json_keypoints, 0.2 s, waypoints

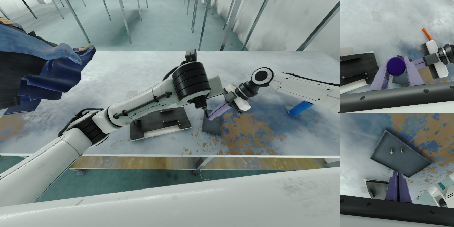R 446 -248 48, -4 53 -85, -100 -9 0, 2. L 451 -167 190, 53 -39 -75, -8 -91 41, 37. Base. Head -6 54. Camera 143 -8 528, 58 -6 -81, -10 -99 0
{"right": {"points": [451.4, -310.9, 150.3, 457.1, -246.7, 48.4, 435.6, -248.6, 48.4]}, "left": {"points": [387.2, -120.0, 280.7, 448.5, -192.7, 202.2, 452.9, -140.8, 178.4]}, "base": [0.0, 0.0, 0.000], "head": [-0.105, 0.942]}

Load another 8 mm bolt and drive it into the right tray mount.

{"right": {"points": [451.5, -310.9, 151.3, 456.5, -246.6, 49.6, 436.4, -248.4, 49.5]}, "left": {"points": [387.0, -120.8, 279.5, 449.8, -177.2, 193.7, 451.4, -158.2, 184.9]}}
